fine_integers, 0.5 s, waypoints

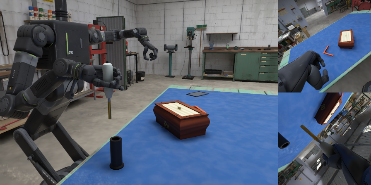R 490 -358 258, 81 -58 -8, 56 81 -19, 0, tips 18 67 115, 21 78 126, 4 42 122, -12 59 120, -28 66 108. L 392 329 278, -4 -26 -97, -99 17 0, 2, tips 17 -35 106, 18 -59 108, 7 -44 74, -10 -41 66, -21 -39 60. Base. Camera 817 -965 401, -35 91 -24, 93 36 -1
48954,-35814,25756,3618,16506,-6154,0,1785,6659,11533,2058,7823,12578,420,4235,12231,-1246,5940,12011,-2824,6552,10833,39213,32919,27830,18870,-22466,2529,179,1731,-3464,10627,1841,-5929,10795,660,-4357,7382,-959,-4059,6611,-2082,-3899,5973,0,0,0

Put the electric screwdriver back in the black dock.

54283,-42946,25893,3502,16616,-6155,0,1882,8548,10233,2027,7312,12568,559,3426,11802,-1234,5984,11993,-2777,6617,10830,39222,32886,27839,18868,-22466,2521,148,1736,-3469,10627,1840,-5930,10789,657,-4365,7322,-963,-4070,6542,-2150,-3979,5919,1,2,1
